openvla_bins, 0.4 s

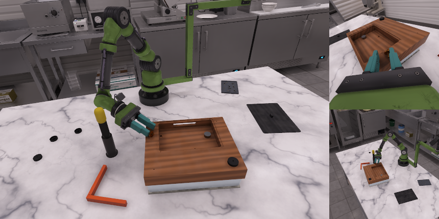R -58 72 717, 84 51 -19, -48 53 -70, 31. Camera 592, -5 -81 -58

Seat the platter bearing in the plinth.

131 126 124 156 99 167 84
